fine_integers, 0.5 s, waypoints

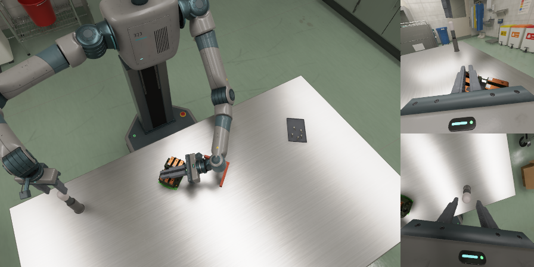R 488 -600 244, -1 1 -100, -50 -87 0, 56. L 558 -194 84, -36 -90 -26, -93 37 2, 11. Base. Camera 1089 -296 1293, -46 25 -85, 48 88 0
48819,-60029,24440,-30303,8109,108,5640,55797,-19445,8363,10832,-15724,8097,1063,0,0,0

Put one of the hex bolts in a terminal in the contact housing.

48807,-60023,24416,-30335,8122,72,5640,55811,-19394,8105,10834,-15725,8099,0,24,-43,-4
